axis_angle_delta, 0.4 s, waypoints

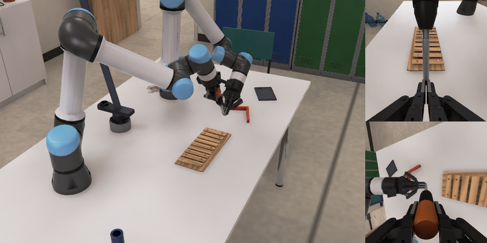R 435 124 222, 4 54 -84, -1 -84 -54, 32. L 439 244 78, -3 -76 -65, -100 3 1, 2. Camera 1014 -1300 1013, -40 76 -52, 89 45 -2

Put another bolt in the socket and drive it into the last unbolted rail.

right position: 0.0 0.0 0.0; rotation: -0.66 0.62 -0.42 0.2; gripper: 1.5
left position: 0.0 0.0 0.0; rotation: 0.49 -0.83 -0.27 0.5; gripper: 1.7
